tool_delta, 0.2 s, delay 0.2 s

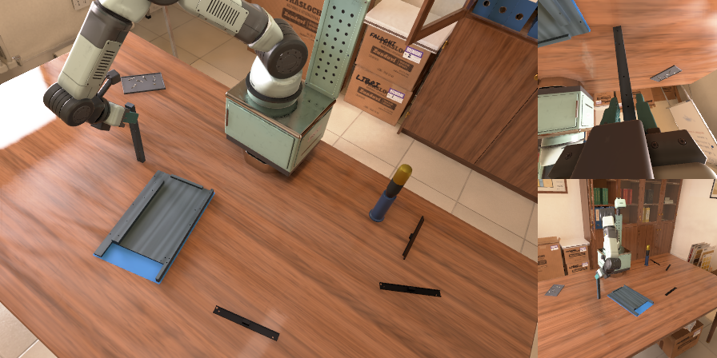R -293 739 770, 27 71 65, -92 0 39, 31. Camera 1703, 10 78 62, 99 -12 0

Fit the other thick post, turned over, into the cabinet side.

R502499501499490499469
